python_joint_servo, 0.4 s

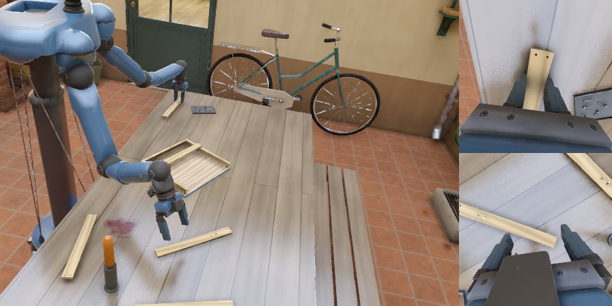R joints 45 22 100 0 -98 -10, 468 -605 111, 29 -29 -91, -58 -81 7, 94. L joints 50 39 58 1 -99 -158, 448 650 21, -1 -3 -100, 95 -30 0, 34. Torso joints 598. Base. Camera 465 -1574 1065, 13 83 -54, 99 -9 12
right.servo_j([0.786, 0.380, 1.746, 0.000, -1.705, -0.176])
right.gripper.move(0.094)
left.servo_j([0.871, 0.680, 1.010, 0.013, -1.726, -2.750])
left.gripper.move(0.034)
torso.move(0.598)
base.move(0.000, 0.000, 0.000)

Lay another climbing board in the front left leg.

right.servo_j([0.786, 0.381, 1.744, 0.000, -1.704, -0.175])
left.servo_j([0.845, 0.692, 1.151, 0.016, -1.876, -2.686])
left.gripper.move(0.000)
